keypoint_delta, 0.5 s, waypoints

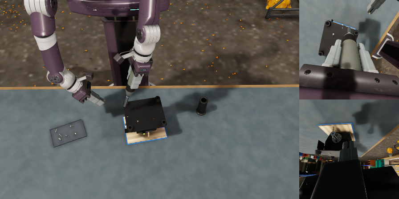R -218 974 707, 65 76 -6, -14 19 97, 2. L -68 806 679, -27 96 -8, -32 0 95, 36. Base. Camera 1101, 0 81 59, 100 1 0

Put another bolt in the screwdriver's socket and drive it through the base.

R500500500500501504501499496 L531547578427458466420459485 B500500500
